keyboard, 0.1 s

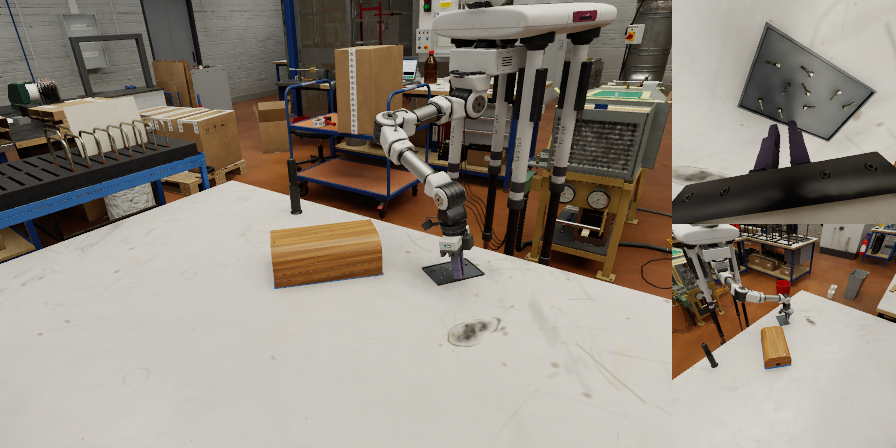R 306 633 996, 15 98 -10, 54 0 84, 13. Base. Camera 661, -2 42 90, 100 5 0

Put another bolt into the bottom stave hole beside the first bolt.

> a5 f1 w4 z7
